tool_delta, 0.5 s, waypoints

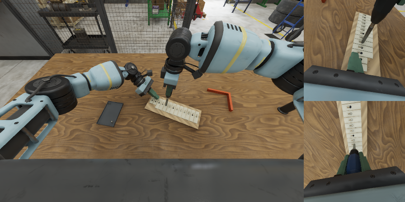R 81 358 312, 0 100 1, -29 1 -96, 28. L 29 474 361, 71 64 -31, -40 0 -92, 0. Base. Head 0 55. Camera 1265, 0 82 57, 100 0 0

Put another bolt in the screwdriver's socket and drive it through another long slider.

R500500504500500500472 L498501502500500500502 B500500500
